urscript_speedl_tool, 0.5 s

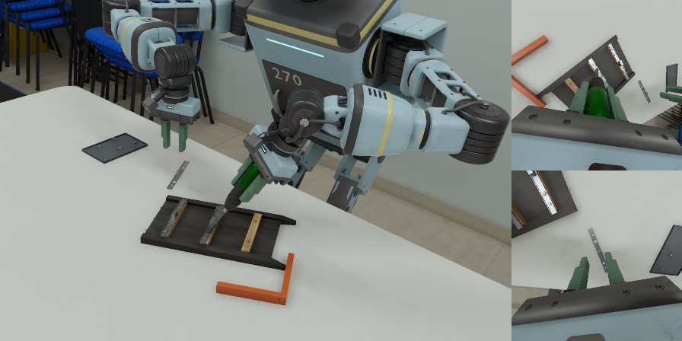R -148 599 1136, 0 100 1, -95 0 31, 30. L 18 556 888, -48 87 9, -44 -33 83, 31. Base. Camera 1461, 4 50 87, 100 -8 0

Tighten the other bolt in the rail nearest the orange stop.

speedl(in_tool([0.000, 0.000, 0.000, 0.00, 0.00, 0.00]), a=5) # right
rq_move(186) # right
speedl(in_tool([0.000, 0.000, -0.008, 0.00, 0.00, 0.00]), a=5) # left
rq_move(255) # left
set_base([0.000, 0.000, 0.000])
